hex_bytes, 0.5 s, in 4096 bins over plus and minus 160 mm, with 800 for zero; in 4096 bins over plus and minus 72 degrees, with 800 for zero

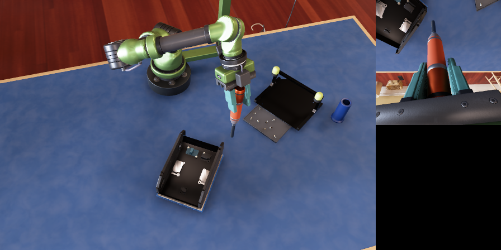R 142 798 628, 19 93 -32, 86 -1 50, 34. Camera 1086, 0 82 57, 100 0 0

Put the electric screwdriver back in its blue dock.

64CD328D177E7E66C7FFF
